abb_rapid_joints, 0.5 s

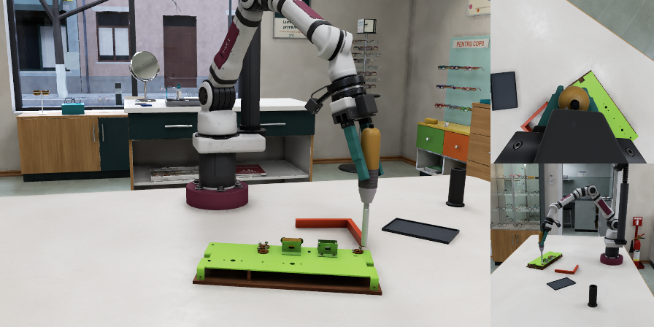R joints -20 33 88 -5 44 -26, 498 195 186, 33 19 -92, 50 -87 0, 35. Camera 1318 -231 385, -95 22 -20, 23 97 1
MoveAbsJ [-19.6,32.5,87.9,-4.8,43.7,-26.0], vmax, fine, tool0;
g_MoveTo 34.9;

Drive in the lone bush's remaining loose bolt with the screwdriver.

MoveAbsJ [-19.6,32.4,87.9,-4.8,43.8,-26.2], vmax, fine, tool0;
g_MoveTo 1.2;
